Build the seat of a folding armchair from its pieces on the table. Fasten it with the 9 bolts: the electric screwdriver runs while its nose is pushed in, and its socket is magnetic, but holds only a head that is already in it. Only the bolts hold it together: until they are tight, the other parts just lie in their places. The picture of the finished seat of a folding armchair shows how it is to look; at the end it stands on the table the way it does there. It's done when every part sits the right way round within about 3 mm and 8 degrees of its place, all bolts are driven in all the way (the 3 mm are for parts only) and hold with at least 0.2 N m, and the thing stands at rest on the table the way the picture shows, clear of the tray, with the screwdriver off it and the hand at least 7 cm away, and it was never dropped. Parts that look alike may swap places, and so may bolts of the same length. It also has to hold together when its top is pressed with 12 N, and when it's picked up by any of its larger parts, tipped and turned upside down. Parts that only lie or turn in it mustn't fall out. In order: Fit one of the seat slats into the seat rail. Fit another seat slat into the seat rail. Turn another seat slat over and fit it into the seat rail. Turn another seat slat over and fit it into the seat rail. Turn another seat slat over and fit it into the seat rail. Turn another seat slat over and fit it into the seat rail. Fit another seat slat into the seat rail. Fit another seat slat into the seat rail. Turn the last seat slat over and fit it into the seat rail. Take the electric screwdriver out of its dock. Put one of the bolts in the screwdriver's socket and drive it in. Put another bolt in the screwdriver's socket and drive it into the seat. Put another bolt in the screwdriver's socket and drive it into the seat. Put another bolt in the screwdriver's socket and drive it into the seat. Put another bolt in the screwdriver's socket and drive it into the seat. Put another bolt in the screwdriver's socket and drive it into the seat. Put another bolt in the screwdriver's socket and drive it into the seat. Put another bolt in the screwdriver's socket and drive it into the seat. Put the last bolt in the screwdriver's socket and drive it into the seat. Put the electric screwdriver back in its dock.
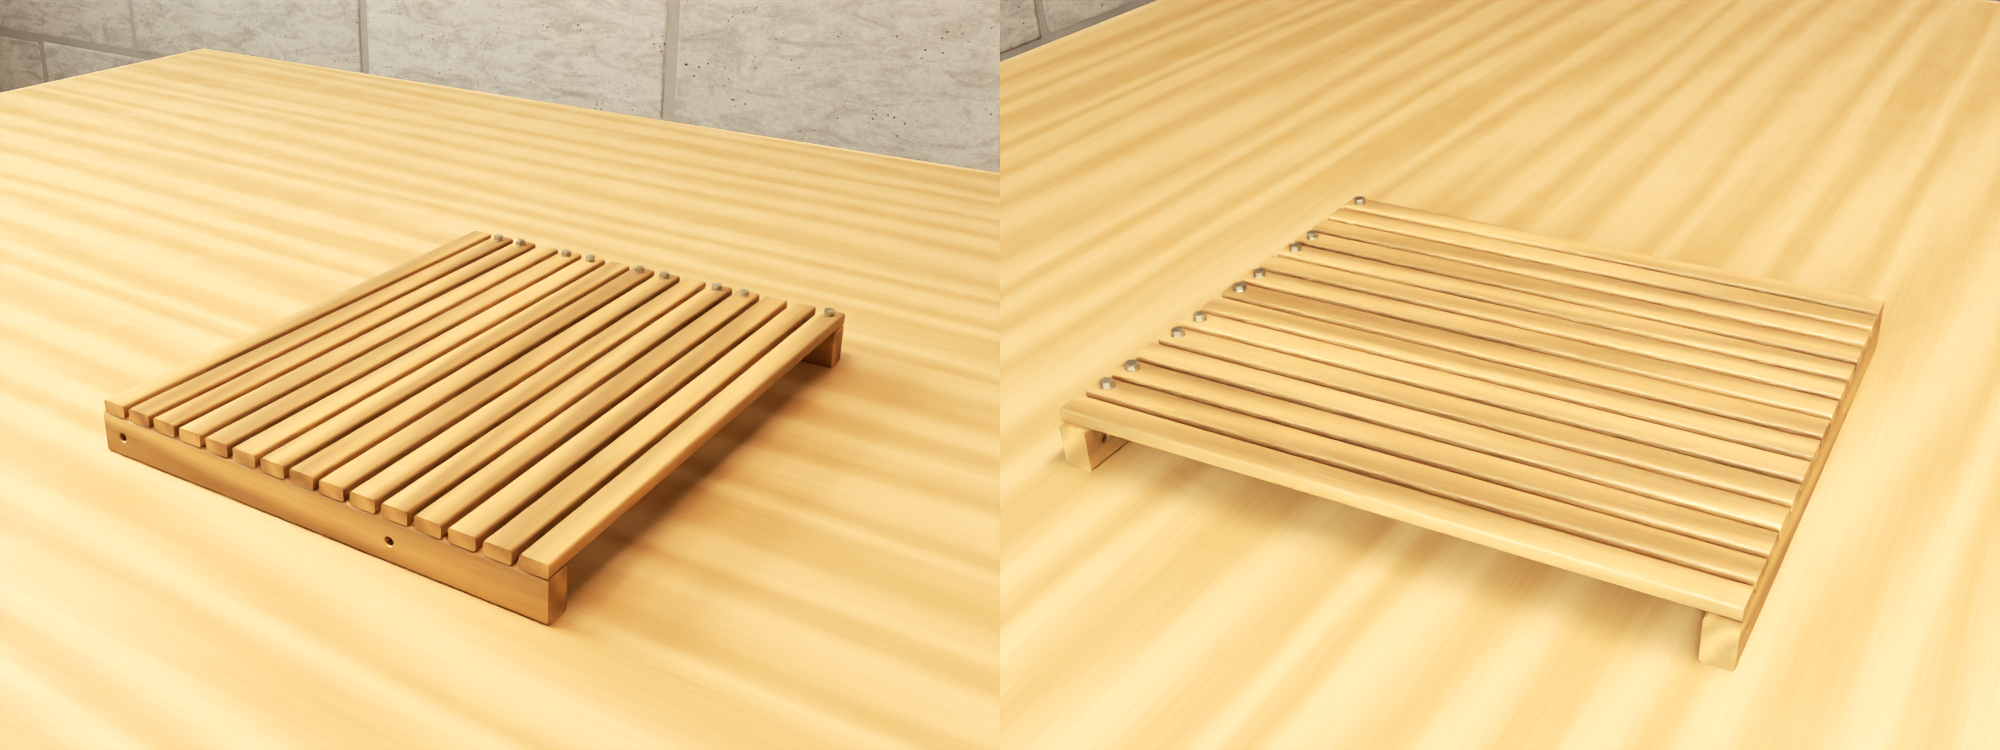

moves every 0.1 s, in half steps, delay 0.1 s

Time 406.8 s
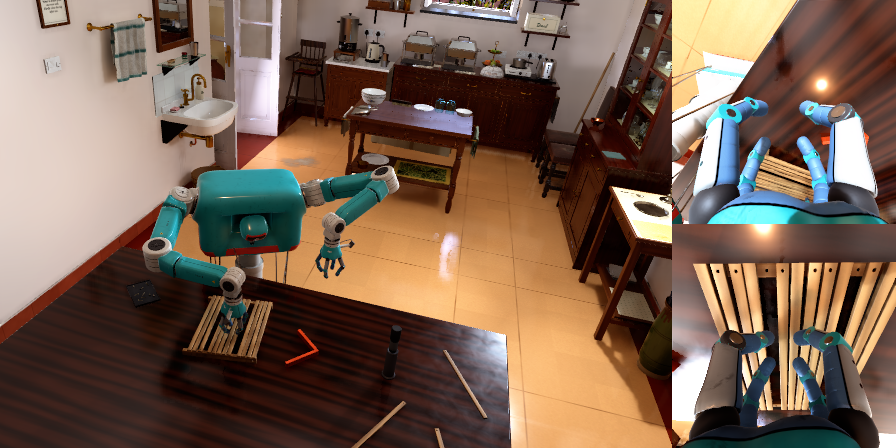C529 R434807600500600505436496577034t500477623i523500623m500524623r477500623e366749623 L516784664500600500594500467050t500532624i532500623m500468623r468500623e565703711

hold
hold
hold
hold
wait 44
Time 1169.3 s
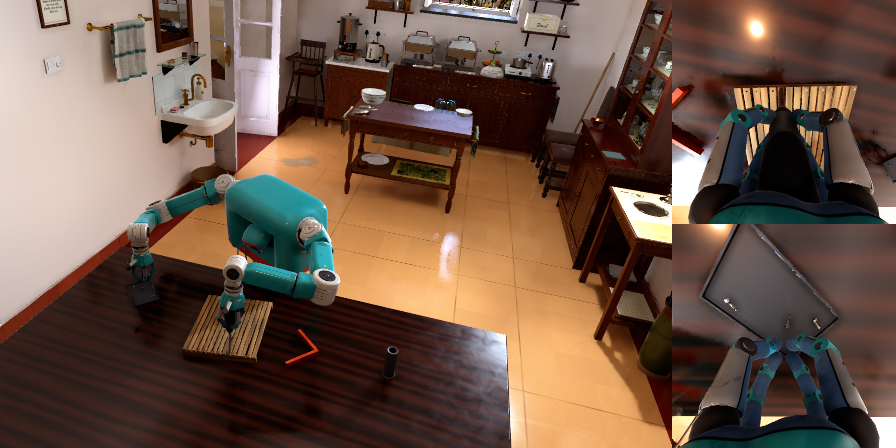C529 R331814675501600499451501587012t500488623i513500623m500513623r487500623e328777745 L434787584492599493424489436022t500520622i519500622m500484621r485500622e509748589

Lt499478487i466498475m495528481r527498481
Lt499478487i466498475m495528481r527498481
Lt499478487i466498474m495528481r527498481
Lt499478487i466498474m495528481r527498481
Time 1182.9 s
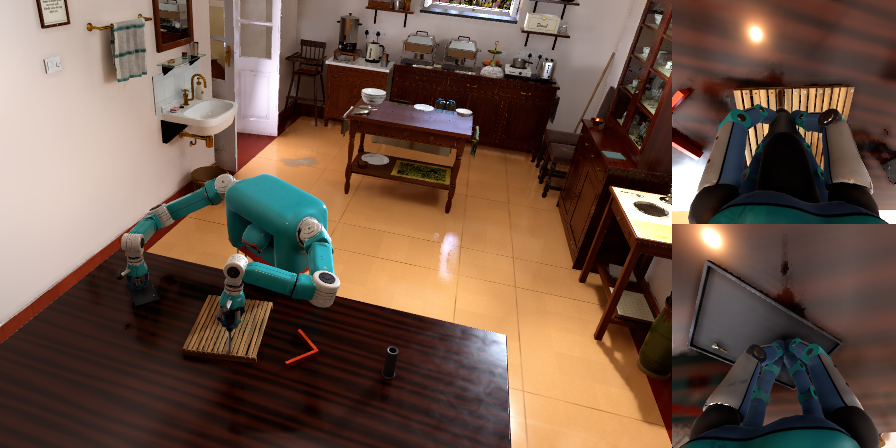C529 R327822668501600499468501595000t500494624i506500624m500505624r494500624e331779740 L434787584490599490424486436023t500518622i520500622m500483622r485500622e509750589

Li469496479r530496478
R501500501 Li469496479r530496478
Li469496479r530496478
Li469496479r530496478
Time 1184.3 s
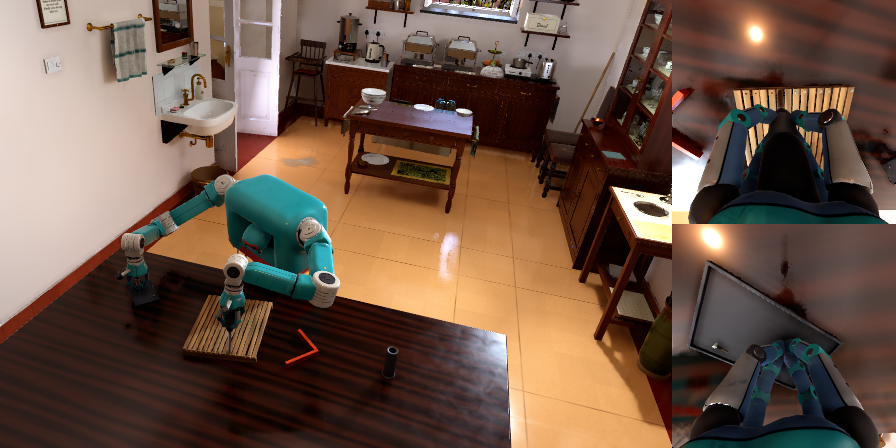C529 R327822668501600499467501595000t500494624i506500624m500505623r495500624e336787738 L433787584490599490424486436023t500518622i520500622m500483622r485500622e509750589

Li469496479r530496478
Li469496479r530496478
Li469496479r530496478
Li469496479r530496478
Li469496479r530496478
Li469496479m500534475r530496478
Li469496479r530496478
Li469496479r530496478
Li469496479m500533476r530496478
Li469496479r530496478
Li469496479m500533475r530496478
Li469496479r530496478
Li469496479r530496478
Li469496479r530496478
Li469496479r530496478
Li469496479r530496478
Li469496479r530496478
Li469496479r530496478
Li469496479r530496478
Li469496479r530496478
Li469496479r530496478
Li469496479r530496478
Li469496479r530496478
Li469496479r530496478
Li469496479r530496478
Li469496479r530496478
Li469496479r530496478
Li469496479r530496478
Li469496479r530496478
Li469496479r530496478
Li469496479r530496478
Li469496479r530496478
Li469495479r530496478
Li469495479r530496478
Li469495479r530496478
Li469495479r530496478
Li469495479r530496478
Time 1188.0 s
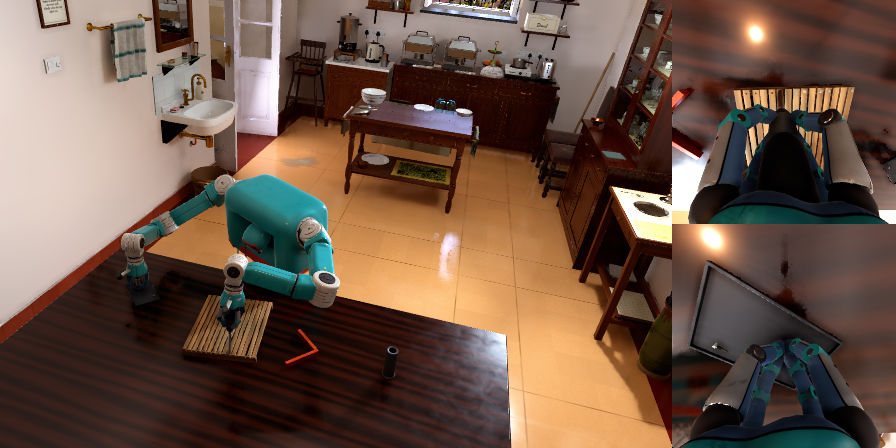C529 R327822668501600499467501595000t500494624i506500624m500505623r495500624e336787738 L434787584490599490424486436023t500518622i520500622m500483622r485500622e509750589

Li469495479r530496478
Li469495479r530496478
Li469495479r530496478
Li469495479r530495478
Li469495479r530495478
Li469495479r530495478
Li469495479r530495478
Li469495479r530495478
Li469495479r530495478
Li469495479r530495478
Li469495479r530495478
Li469495479r530495478
Li469495479r530495478
Li469495479r530495478
Li469495479r530495478
Li469495479r530495478
R500496503 L504498496498500504500i469495479r530495478
R500484503 L514498495500500511500i469495479r530495478
R501480501500496500500 L526500492502498520500t500481489i469495479m500532476r530495478
R500480500500490500500 L531504490505498526500i469495479r530495478
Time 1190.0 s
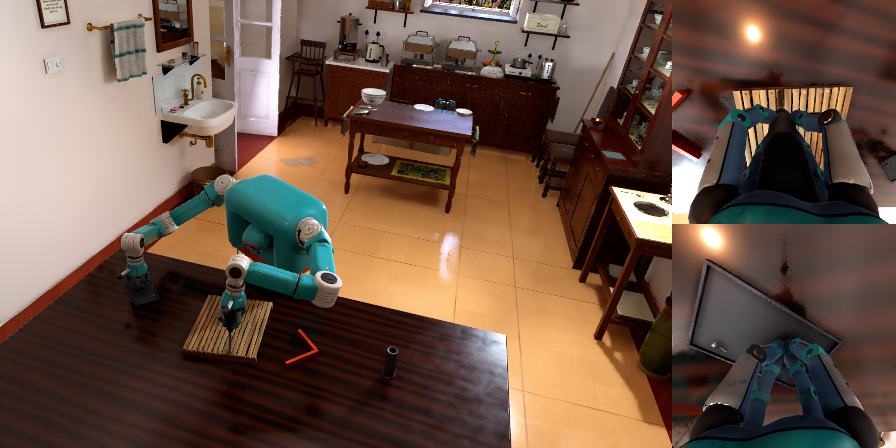C529 R327822668501600499468501595000t500494624i507500624m500505624r495500624e336787738 L435787583487599491424484436023t500518622i519500622m500483622r485500622e512750590

R500482500499476499500 L536506488506500530500i469495479m500533476r530495478
R499486499499454496500e481468509 L537506487506500530500i469495479r530495478
R500490497497436494500e473452512 L537508487506500530500i469495479r530495478
R499492499495426494500e477456513 L536510488506500530500i469495479r530495478
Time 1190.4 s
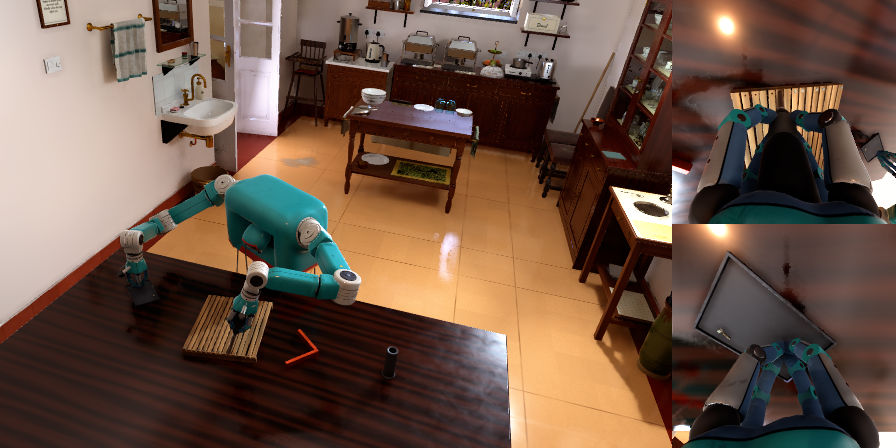C529 R327819668502600499450502586000t500494624i507500624m500505624r495500624e333783738 L441788582467594496429473435023t500518622i519500622m500483622r485500622e529749594

R500492500493422493500 L533510491503498527500i469495479r530495478
R500492500492420491500 L524506494502498520500i469495479r530495478
R500494500490420493500 L514498495501500513500i469495479r530495478
R499492499489420494500 L506492495i469495479m500533475r530495478
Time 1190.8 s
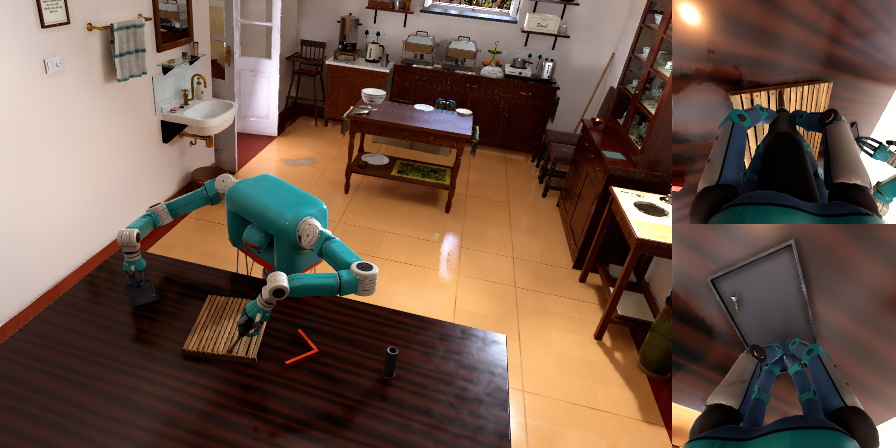C529 R327817668509600497411509545000t500494624i507500624m500505624r495500624e330777740 L447790580450586500436463433023t500518622i520500622m500483622r485500622e543745601

R500490500489422494500 L501480499i469495479m500533476r530495478
R500492500487422495500 L499464501i469495479r530495478
R499492501486422497500 L493462510494504500500i469495479m500534474r530495479
R500492503485420495500 L480468522490514501500i469495479r530495479
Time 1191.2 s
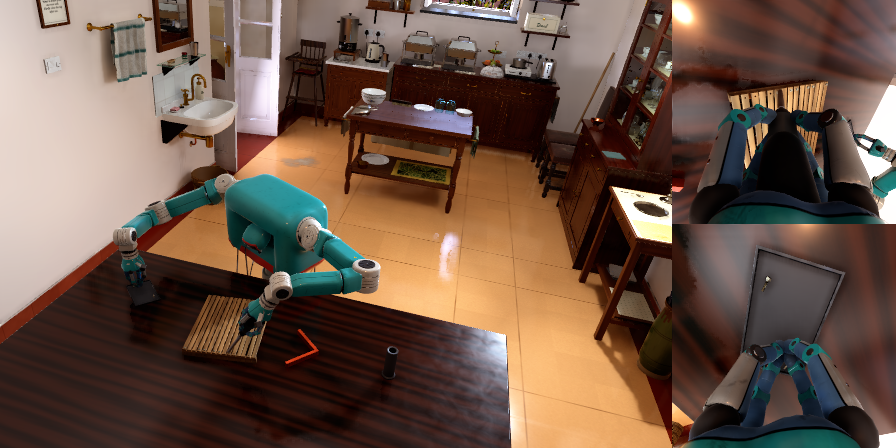C529 R327817667514599495401514494000t500494624i507500624m500505624r495500624e329775741 L448788580448585501436461433022t500518622i520500622m500483622r485500622e544743602

R500490500485420495500 L462476536487526504500i469495479r530495479
R499490499483422497500 L445486549483538505500i469495479r530495478
R500492500480422497500 L435490562479544506500i469495479r530495478
R500492500480422497500 L434490567477546508500i469495479r530495478
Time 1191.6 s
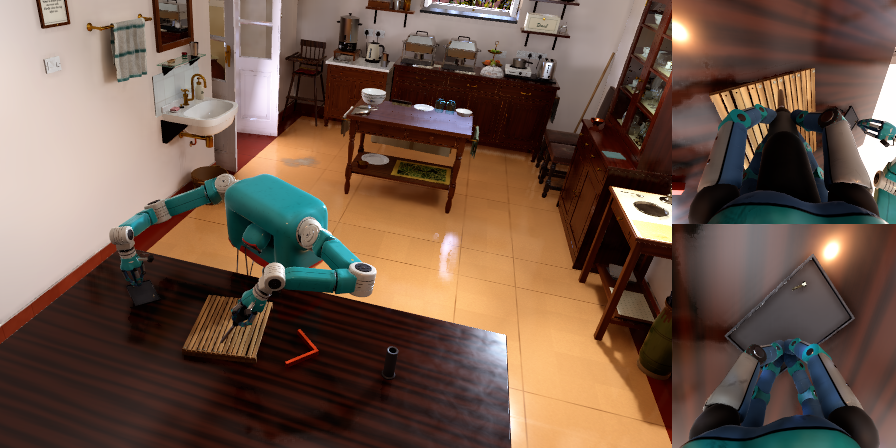C529 R327815667521598494427511433000t500494624i507500624m500505624r495500624e329774741 L440782586446584502426454450022t500519622i520500622m500483622r485500622e539746599

R500490500479422498500 L434488567477544508500i469495479r529495478
R500490500479424498500 L434488567477544508500i469495479r529495478
R499492501477424497500 L432486567476544509500i469495479r529495478
R500492500476424498500 L432486565476544509500i469495479r529495479
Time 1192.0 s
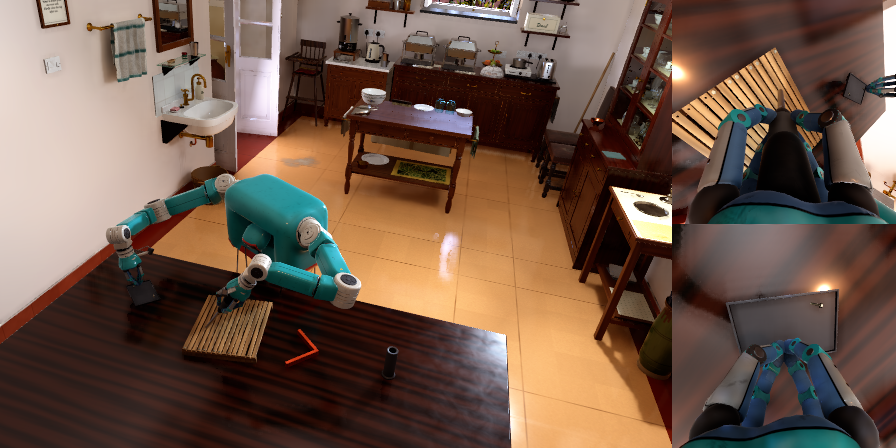C529 R327814667527596492476499403000t500494624i507500624m500505624r495500624e328773741 L425781601443582507418444486022t500519622i520500622m500483622r485500622e525754593

R500492500475424499500 L433486563476544509500i469495479r529495479
R500490500472424499500e496492501 L436490563474544511500i469495479r529495479
R500492500472424499500 L436492563474544511500t500480489i469495479r529495479
R501492501472424499500 L436490563476542512500i469495479r529495479
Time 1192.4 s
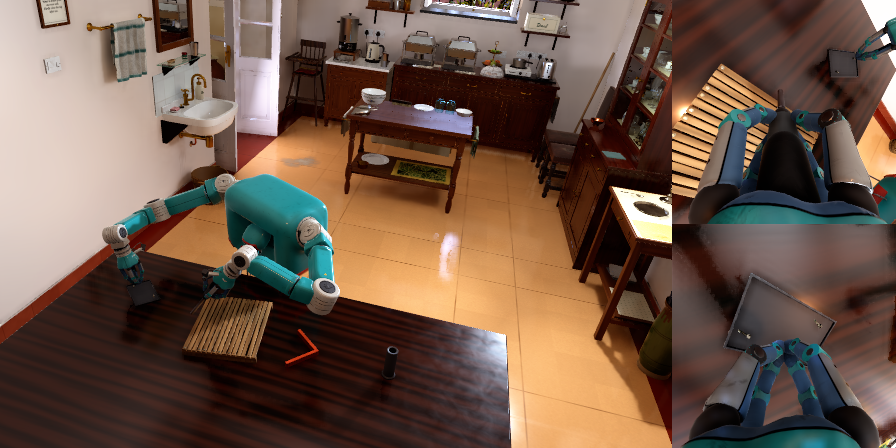C529 R327813666532594491525482405000t500494624i507500624m500505624r495500624e328772741 L411779613441580510422440519022t500519622i520500622m500483622r485500622e507758590

R503492500469426499500 L436488563474542513500i469495479r529495479
R500492500469426499500 L435490565474542513500i469495479r529495479
R500494500467426500500 L435490565474542513500i469495479r529495479
R500492500467428500500 L436490566474540513500i469495479r529495479
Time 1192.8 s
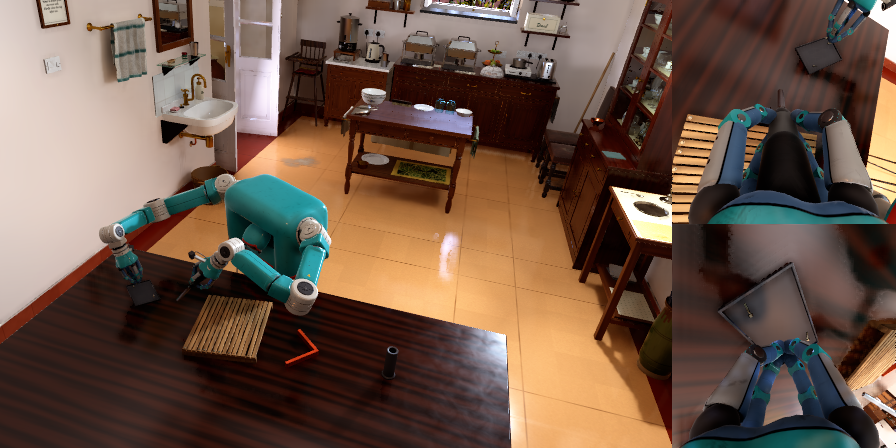C529 R326812666538592489570464439000t500494624i507500624m500505623r495500624e328772741 L397778626438577515440441554022t500519622i520500622m500483622r485500622e489760590

R501492501465428500500 L436490566473540515500i469495479r529495479
R501492501463428502500 L435490565473540515500i469495479r529495479
R500494500463430502500 L433488563473540515500i469495479r529495479
R500494500463432502500 L435488562471540516500i469495479r529495479
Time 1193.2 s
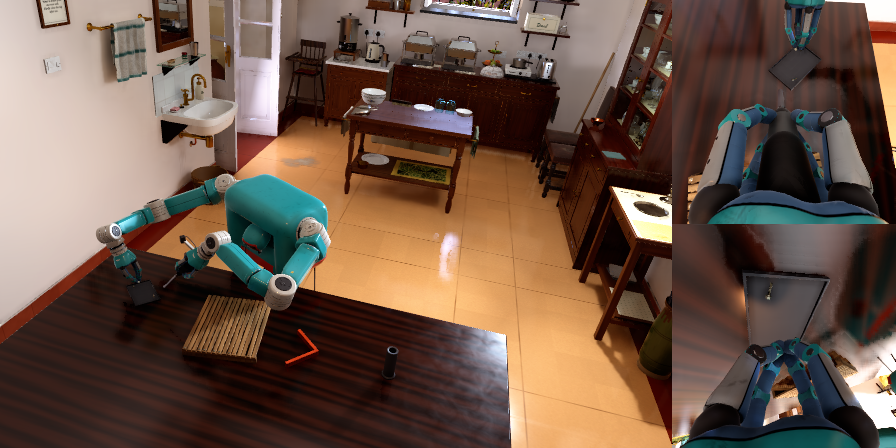C529 R326811666544589488590456502000t500494624i507500624m500505623r495500624e328772740 L380777642436574519470452582022t500519623i520500622m500483622r485500622e472759595

R500492500467440500500 L436494558473536515500i469495479m500533475r529495479
R500494500476456501500 L442500552478530512500i469495479r529495479
R500494500484474501500 L449508540484522509500i469495479r529495479
R501496501493488501500 L465514522i469495479r529495479
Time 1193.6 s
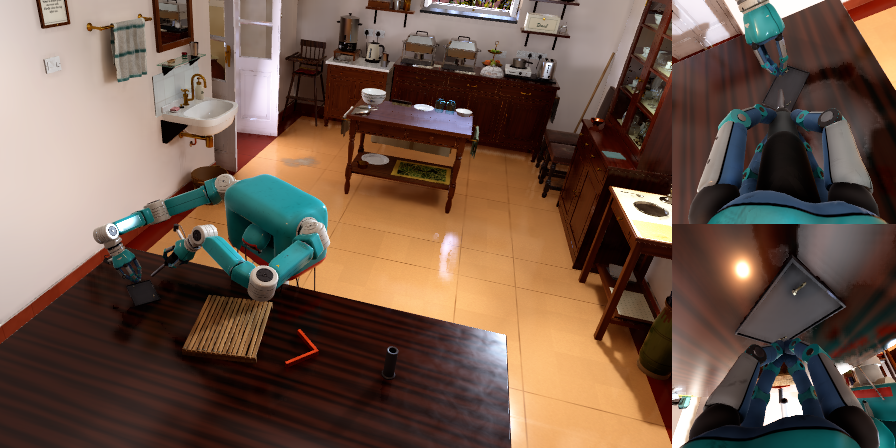C529 R326810666549586488579462549000t500494624i507500624m500505623r495500624e329773739 L365776655434571523498468595022t500519623i520500622m500483622r485500622e457757602

L481514509i469495479r529495479
L494506503i469495479r529495479
Li469495479r529495479
Li469495479r529495479
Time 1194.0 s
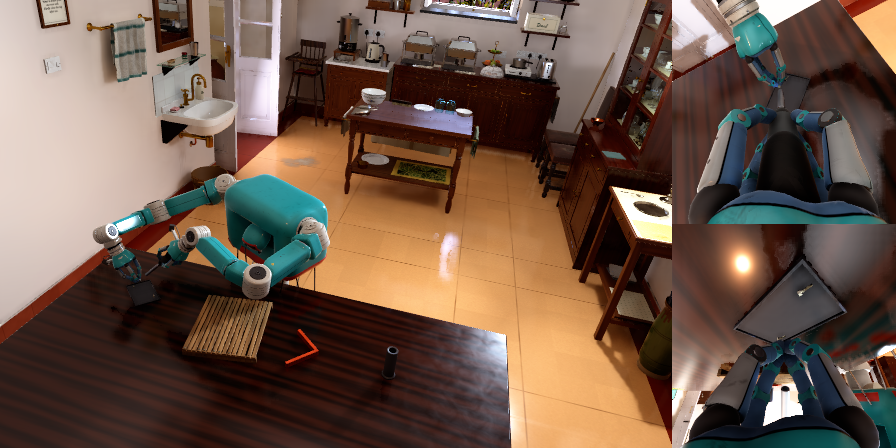C529 R326810666549586488576464554000t500494624i507500624m500505624r495500624e329773739 L360780657434571524503471596022t500519623i520500622m500483622r485500622e453758605

Li469495479r529495479
Li469496479r529496479
L501496501i469496479r529496479
Li469496479r529496479
Lt500479488i469496479r529496479
Li469496479r529496479
Li468496479r529496479
Li468496479r529496479
Li468496479r529496479
Li468496479r529496479
Li468496479m501533475r529496479
Li468496479m501533475r529496479
Li468496478m501533475r529496479
Li468496478m501533475r529496479
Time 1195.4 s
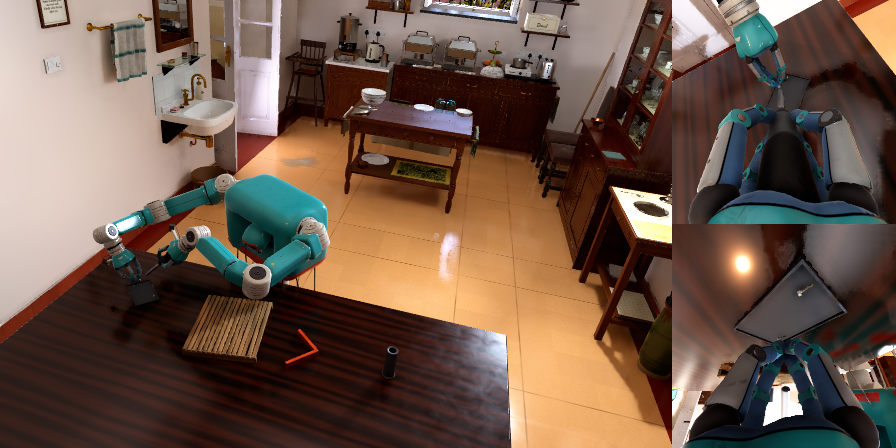C529 R326810666549586488576464554000t500494624i507500624m500505623r495500624e329773739 L360780657433571524503471596022t500519622i520500622m500483622r485500622e453758605

Li468496478m501533475r529496479
Li468496479r529496479
Li468496479r529496479
Li468496479m501533476r529496479
Li468496479m501533476r529496479
Li468496479m501533476r529496479
Li468496478m501533475r529496479
Li468496478m501533475r529496479
Li468496478m501532475r529496479
Li468496479m501532476r529496479
Li468496479m501532476r529496479
Li468496479m501532476r529496480
Li468496479m501532476r529496480
Li468496479m501532476r529496480
L496500501499502501500i468496479m501532476r529496479
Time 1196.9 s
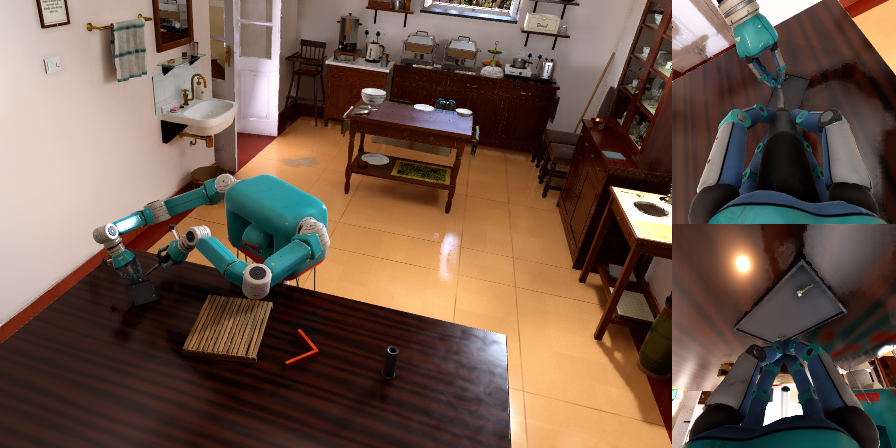C529 R326810666549586488576464554000t500494624i507500624m500505623r495500624e329773739 L360780657433571524503471596022t500519622i520500622m500483622r485500622e453758605

L489508503496504501500i468496479m501532476r529496479
L484514504496506501500i468496479m501532476r529496480
L483514505496506501500i468496479m501532476r529496480
L483514505496504501500i468496479m501532476r529496480
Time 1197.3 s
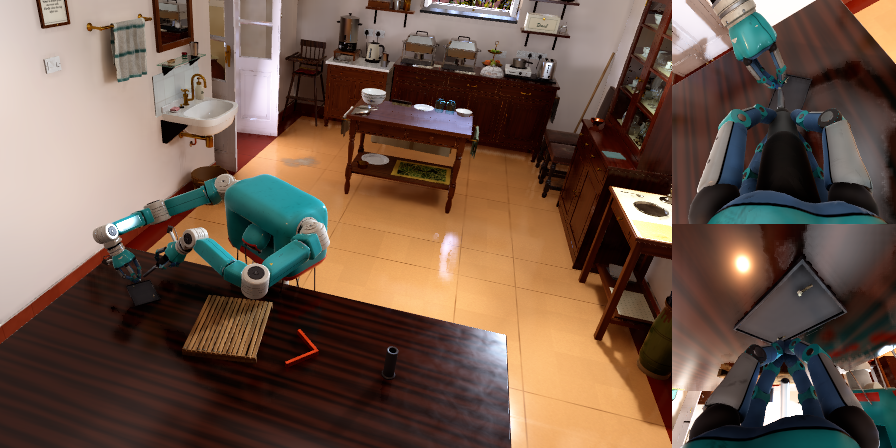C529 R326810666549586488576464554000t500494624i507500624m500505623r495500624e329773739 L357782658434571524506473596022t500519622i520500622m500483622r485500622e452759606

L486512505496504501500i468496479m501532476r529496480
L491508503496502501500i468496479m501532476r529496480
Li468496479m501532476r529496480
Li468496479m501532476r529496479
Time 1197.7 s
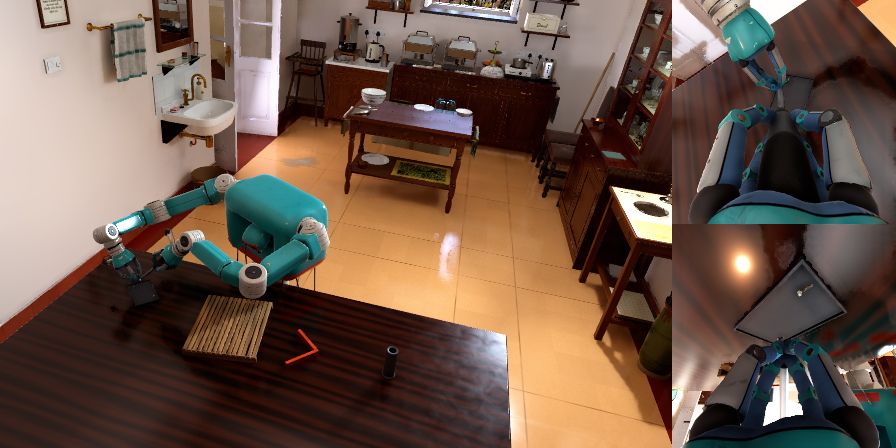C529 R326810666549586488576464554000t500494624i507500624m500505624r495500624e329773739 L354786658434571523508476597022t500519622i520500622m500483622r485500622e450760608

L501494501i468496479m501532476r529496479
Li468496479m501532476r529496480
Li468496479m501532476r529496480
Li468496479m501532476r529496479
Li468496479m501532476r529496479
Li468496478m501532476r529496479
Li468496478m501532476r529496479
Li468496478m501532476r529496479
Li468496478m501532476r529496479
Li468496478m501532476r529496479
Li468496478m501532476r529496479
Li468496478m501532476r529496479
Li468496478m501532476r529496479
Li468496478m501532476r529496479
Li468496478m501532476r529496479
Li468496478m501532476r529496479
Li468496478m501532476r529496479
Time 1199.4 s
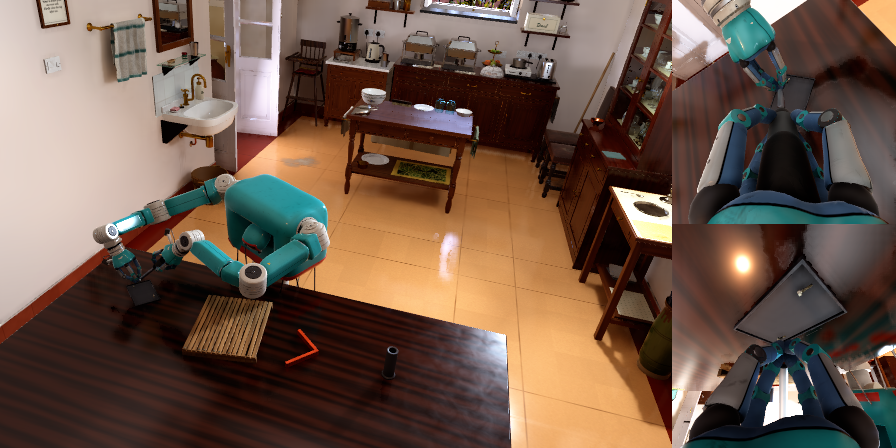C529 R326810666549586488576464554000t500494624i507500624m500505623r495500624e329773739 L354785658434571523508476597022t500519622i520500622m500483622r485500622e449760608

Li468496478m501532476r529496479
Li468496478m502532476r529496479
Li468496478m502532476r529496479
Li468496478m502532476r529496479
L501498501i468496478m502532476r529496479
L500500503i468496478m502532476r529496479
L500500503i468496478m502532476r529496479
L499500501t500478487i468496478m502532476r529496479
Li468496478m502532476r529496479
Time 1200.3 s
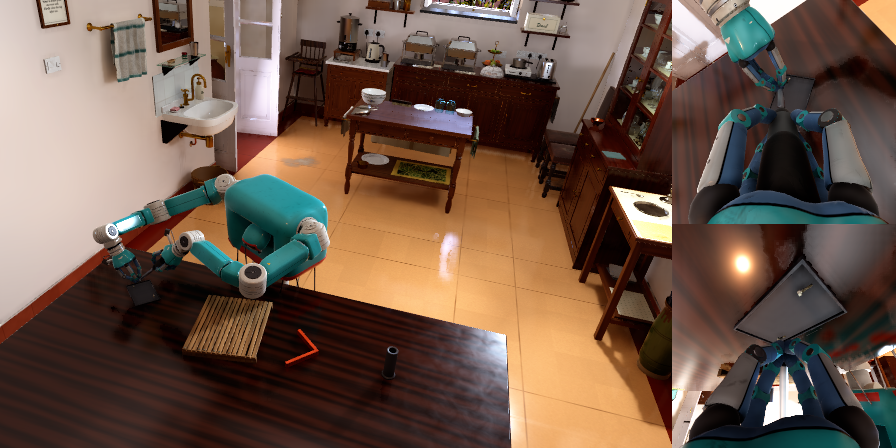C529 R326810666549586488576464554000t500494624i507500624m500505623r495500624e329773739 L353786658434571523508476597022t500519622i520500622m500483622r485500622e449760609

Li468496478m502532476r529496479
L501496501i468496478m502532476r529496479
Li468496478m502532476r529496479
Li468496478m502532476r529496479
Li468497478m502532476r529496479
Li468497478m502532476r529496479
Li468497478m502532476r529496479
L503496503i468497478m502532476r529497479
L501496504i468497478m502532476r529497479
Li468497478m502532476r529497479
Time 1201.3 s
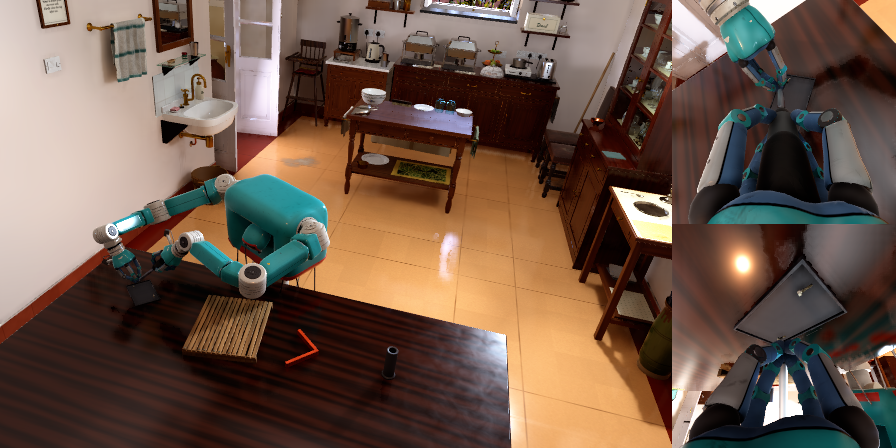C529 R326810666549586488576464554000t500494624i507500624m500505623r495500624e329773739 L353786658434571523508476597022t500519622i520500622m500483622r485500622e449760609

Li468497478m502532476r529497479
L501496499i468497478m502532476r529497479
Li468497478m502532476r529497479
Li468497478m502532476r529497479
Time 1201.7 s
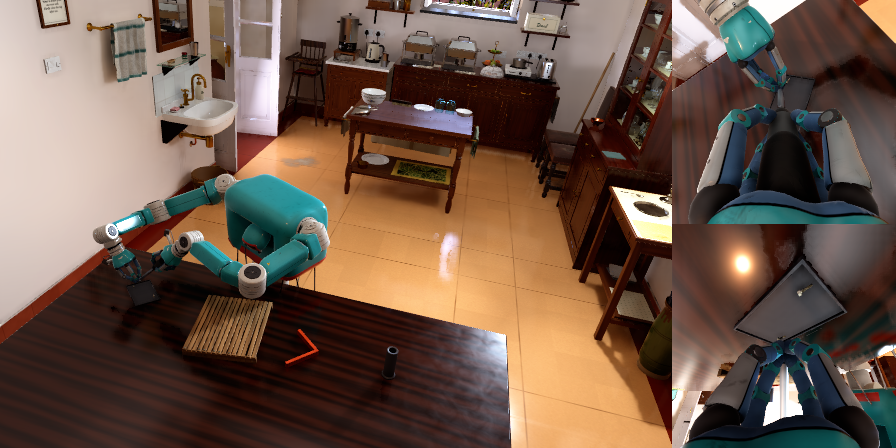C529 R326810666549586488576464554000t500494624i507500624m500505623r495500624e329773739 L353787659434571523508476597022t500519622i520500622m500483622r485500622e449760609

Li468497478m502532476r529497479
Li468497478m502532476r529497479
L501498501i468497478m502532476r529497479
Li468497478m502532476r529497479
L501496504i468497478m502532476r529497479
Li468497478m502532476r529497479
L501496501i468497478m502532476r529497479
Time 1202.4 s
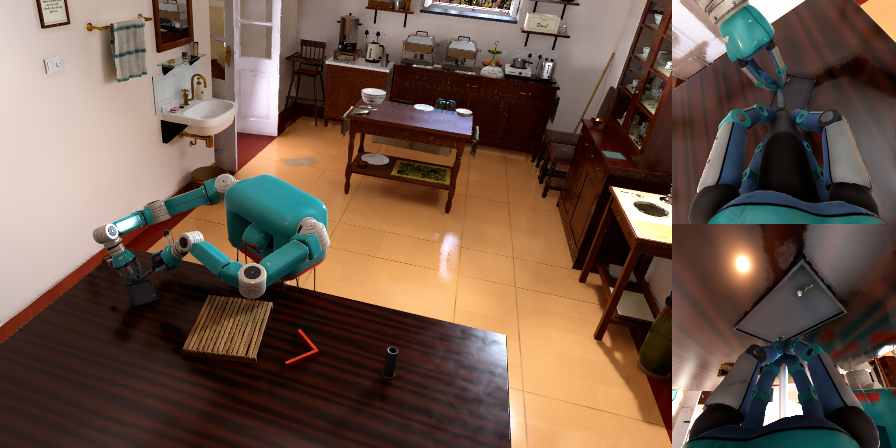C529 R326810666549586488576464554000t500494624i507500624m500505623r495500624e329773739 L353787659434571523508476597022t500519622i520500622m500483622r485500622e449761609

L500496500i468497478m502532476r529497479
Li468497478m502532476r529497479
L500496500i468497478m502532476r529497479
L501496499i468497479m502532477r529497480
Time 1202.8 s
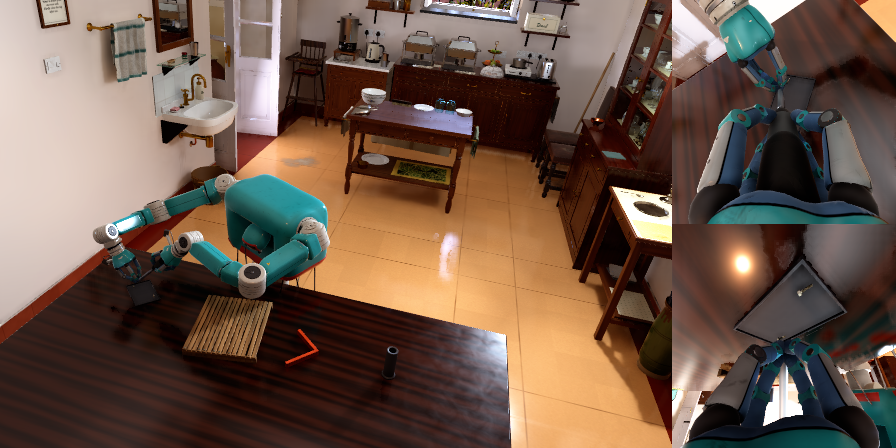C529 R326810666549586488576464554000t500494624i507500624m500505623r495500624e329773739 L353787659434571523508476597022t500519622i520500622m500483622r485500622e449761609

L503496500i468497479m502532477r529497480
Li468497478m502532477r529497479
L503498503i468497478m502532477r529497479
Li468497478m502532477r529497479
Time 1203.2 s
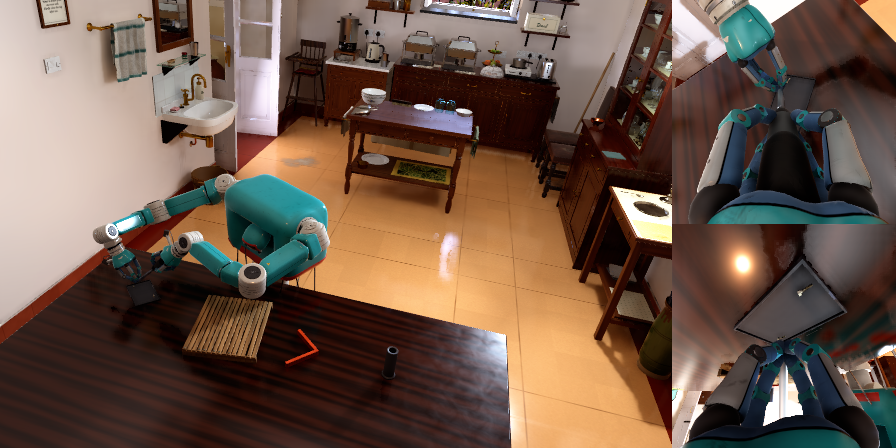C529 R326810666549586487576464554000t500494624i507500624m500505624r495500624e329773739 L353787658434571524508476597022t500519622i520500622m500483622r485500622e449761609

L501496501i468497479m502532477r528497480
L501496501i468497479m502532477r528497480
L500496503i468497479m502532477r528497480
Li468497478m502532477r529497479
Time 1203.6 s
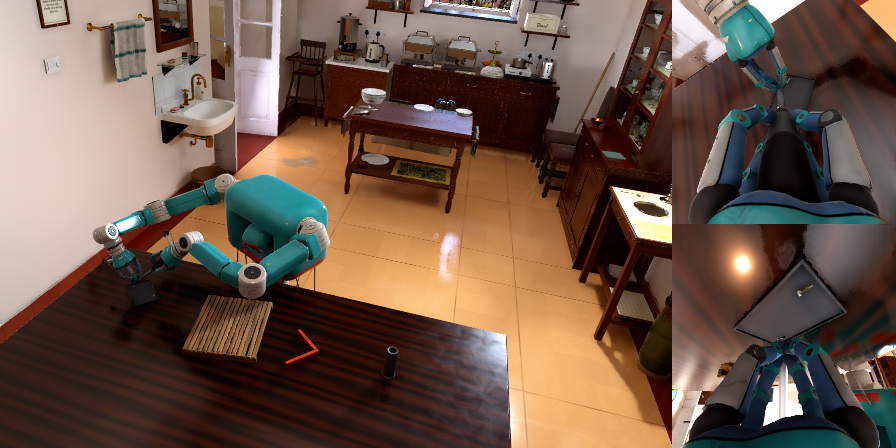C529 R326810666549586488576464554000t500494624i507500624m500505624r495500624e329773739 L353787659434571523508476597022t500519622i520500622m500483622r485500622e449761609

Li468497478m502532477r529497479
L501498501i468497479m502532477r529497480
Li468497479m502532477r528497480
Li468497478m503532477r528497479
Li468497478m503532477r528497479
Li468497478m503532477r528497480
Li468497478m503532477r528497480
Rt500514492i482500489m500484490r517500489 Li468497478m503532477r528497480
Rt500512493i485500491m500486492r515500491 Li468497478m503531477r528497480
R501498501t500510494i487500492m500488493r513500493 Li468497478m503531477r528497480
R497502503t500509495i488500494m500490494r511500494 Li468497478m503531477r528497480
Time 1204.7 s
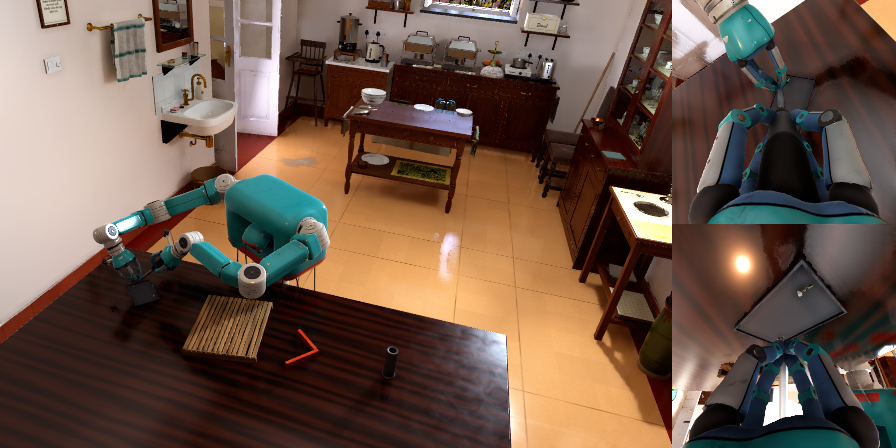C529 R326810666549586488576464554000t500494625i507500624m500505624r494500624e329773739 L353787659434571523508476597022t500519622i520500622m500483622r485500622e449761609

R491508505i489500494m500491494r510500494 Li468497478m503531477r528497480
R484514507t500508496i490500495m500491495r510500495 Li468497478m503531477r528497480
R480518508m500491496r509500495 Li468497478m503531477r528497480
R480520508i490500495m500492496 Li468497478m503531477r528497480
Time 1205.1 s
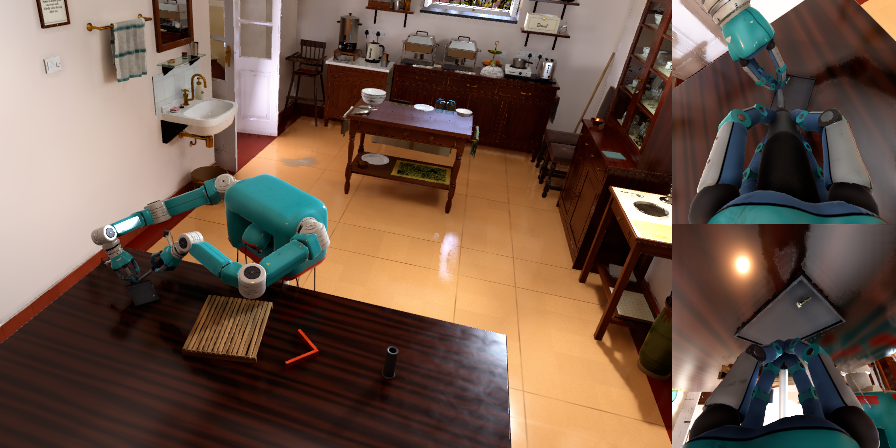C529 R323813667549586487576464554000t500494625i507500625m500506623r494500624e329773739 L353787659434571523508476597022t500519622i520500622m500483622r485500622e449761609

R481520509t500508496i491500495 Lt501478487i468497478m503531477r528497480
R490512507m500493496r508500496 Lt501478487i468497478m503531477r528497480
R497502503 Lt501478487i468497478m503531477r528497480
Lt501478487i468497478m503531477r528497480
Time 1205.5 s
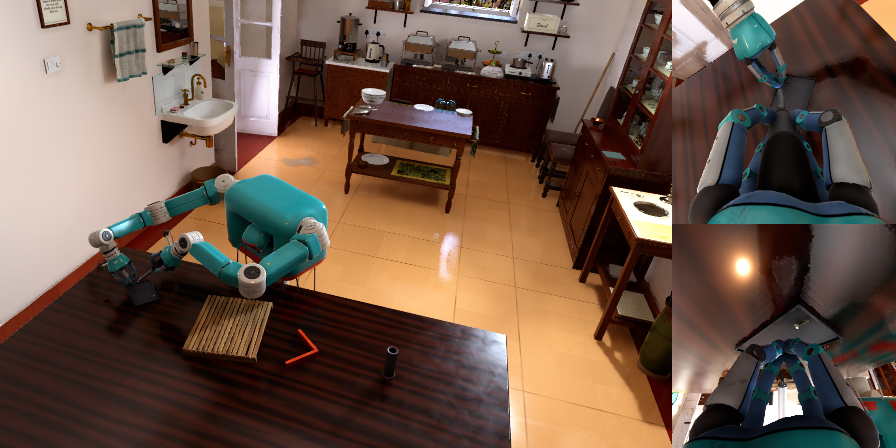C529 R320816668549586487576464554000t500494625i507500625m500506624r494500624e329774738 L352787659434571523508476597022t500519622i520500622m500483622r485500622e449761609

Lt501478487i468497478m503531477r528497480
Rt500507496 Lt501478487i468497478m503531477r528497480
Ri491500496 Lt501478487i468497478m503531477r528497480
Lt501478487i468497478m503531477r528497480
Lt501478487i468497478m503531477r528497480
Lt501478487i468497478m503531477r528497480
Lt501478487i468498478m503531477r528497480
Lt501478487i468498478m503531477r528497480
Lt501478487i468498478m503531477r528497480
Lt501478487i468498478m503531477r528497480
Lt501478487i468498478m503531477r528498480
Lt501478487i468498478m503531477r528498480
Lt501478487i468498478m503531477r528498480
Lt501478487i468498478m503531477r528498480
Lt501478487i468498478m503531477r528498480
Lt501478487i468498478m503531477r528498480
Lt501478487i468498478m503531477r528498480
Lt501478487i468498478m503531477r528498480
Li468498478m503531477r528498480
Li468498478m503531477r528498480
Li468498478m503531477r528498480
Li468498478m503531477r528498480
Li468498478m503531477r528498480
Li468498478m503531477r528498480
Li468498478m503531477r528498480
Li468498478m503531477r528498480
Li468498478m503531477r528498480
Lt501478486i468498478m503531477r528498480
Lt501478486i468498478m503531477r528498480
Li468498478m503531477r528498480
Lt501478487i468498478m504531477r528498480
Lt501478487i468498478m504531477r528498480
Lt501478487i468498478m504531478r528498481
Lt501478487i468498478m504531478r528498481
Lt501478487i468498478m504531478r528498481
Lt501478487i468498478m504531477r528498480
Lt501478487i468498478m504531477r528498480
Lt501478487i468498478m504531478r528498481
Lt501478487i468498478m504531478r528498481
Lt501478487i468498478m504531478r528498481
Lt501478487i468498478m504531478r528498481
Lt501478487i468498478m504531478r528498481
Lt501478487i467498478m504531478r528498481
Lt501478487i467498478m504531478r528498481
Lt501478487i467498478m504531478r528498481
Li467498477m504531477r528498480
Li467498477m504531477r528498480
Lt501478487i467498478m504531478r528498481
Lt501478487i467498478m504531478r528498481
Lt501478487i467498478m504531478r528498481
Li467498477m504531477r528498480
Li467498477m504531477r528498480
Lt501478487i467498478m504531478r528498481
Lt501478487i467498478m504531478r528498481
Lt501478487i467498478m504531478r528498481
Lt501478486i467498477m504531477r528498480
Lt501478486i467498477m504531477r528498480
Lt501478487i467498478m504531478r528498481
R506496500501504501500i492500496m500494497r507500496 L506494497503498497500t501478487i467498478m504531478r528498481
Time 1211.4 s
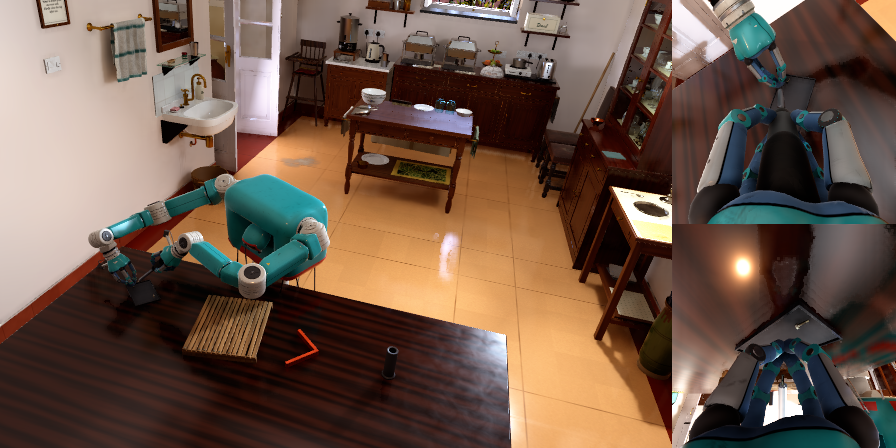C529 R320816668549586487576464554000t500493625i507500625m500506624r494500624e329774738 L353787659434571523508476597022t500519622i520500622m500483622r485500622e449761609

R514494495508514506500t500502498i496500497m500498498r503500498 L519492485507490493500t501478487i467498478m504531478r528498481
R524494488515526510500t500497498i502500498m500504499r497500498 L536490468513480488500t501478487i467498478m504531478r528498481
R534494481524538516500t500494499i505500499m500507500r494500499e499494501 L554490455519470479500t501478487i467499478m504531478r528498481
R545494477528548521500i504500499m500506500 L565488444525462474500t501478486i467499477m504531477r528498480
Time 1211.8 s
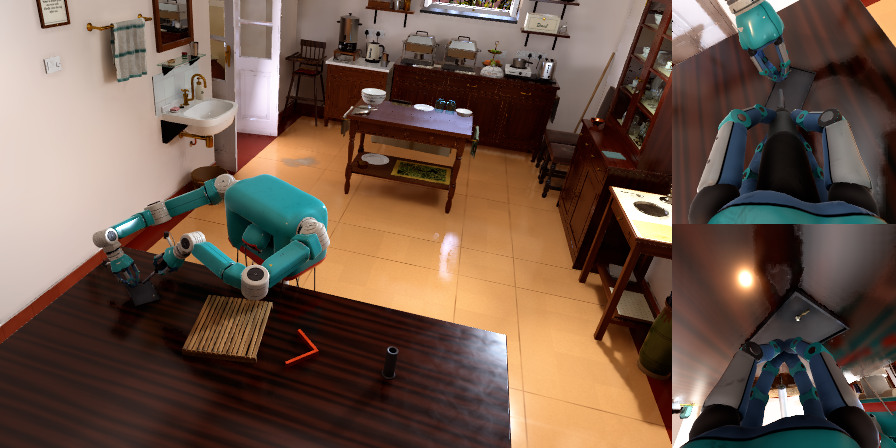C529 R324816666543590488585465539003t500491624i509500624m500508623r492500623e329774739 L358787654437574522496468595022t500519622i520500622m500483622r485500622e452761607

R550490477526554522500t500497500 L568488435526458472500t501478486i467499477m504531477r528498480
R553490477525558523500 L571492433523456472500t501478487i467499478m504531478r528498481
R553490477522560526500i501500500 L574494436522454474500t501478487i467499478m504531478r528498481
R553492477518560525500 L574492438522452474500t501478487i467499478m504531478r528499481
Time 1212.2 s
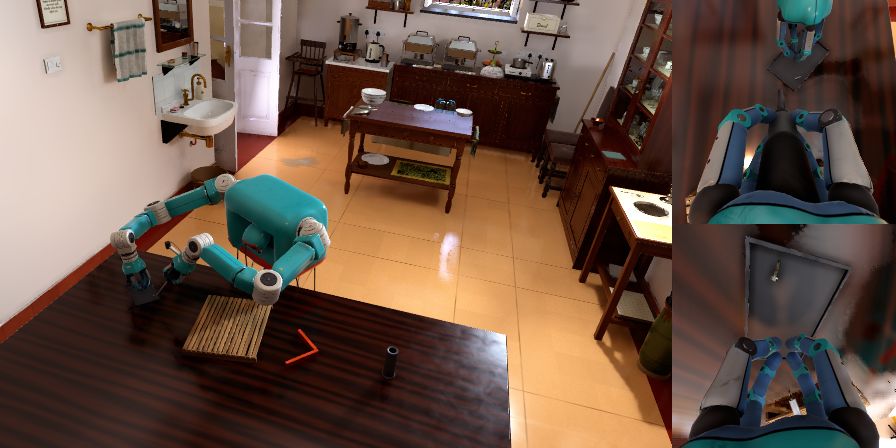C529 R334815661523597494597477495012t500487623i512500623m500513623r488500623e330773736 L373786640446582518460456580022t500519622i520500622m500483622r485500622e462759599

R547492477515558524500 L571486438521452472500t501478487i467499478m504531478r528499481
R542494480511550523500 L570484437519452474500t501478487i467499478m504531478r528499481
R533496485507538516500 L573486434516450476500t501478487i467499478m504531478r528499481
R521496491504524510500 L574488436513450476500t501478487i467499478m504531478r528499481
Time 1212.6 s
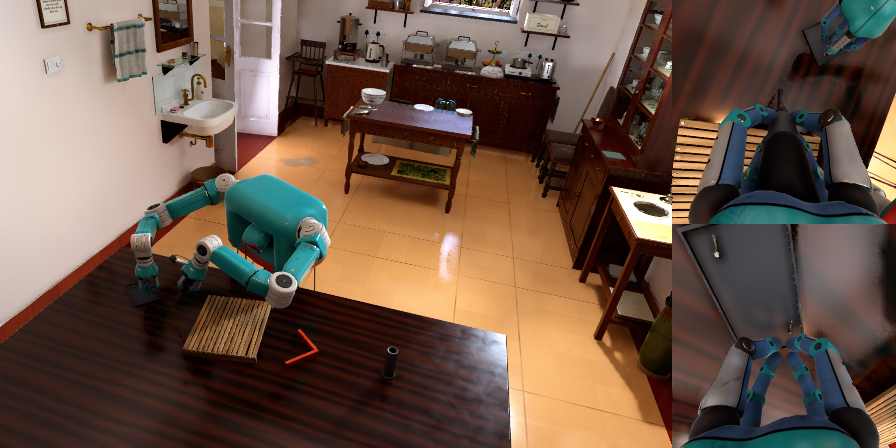C529 R343815656504600498590496457012t500487623i512500623m500513623r488500623e333772729 L389784626457589513426457552022t500519622i520500622m500483622r485500622e474756593

R510496496501512504500 L573488437513450476500t501478487i467499478m504531478r527499481
L570488437513448476500t501478487i467499478m504531478r527499481
R501498501500500500500 L570488440510446479500t501478487i467499478m504531478r527499481
L570488440508446479500t501478487i467499477m504531478r527499481
